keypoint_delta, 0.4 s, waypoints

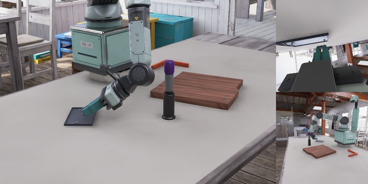R -178 539 1292, -83 56 3, -3 0 -100, 6. Camera 583, -1 34 94, 100 1 0

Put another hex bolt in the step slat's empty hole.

R538407460579572508575572520
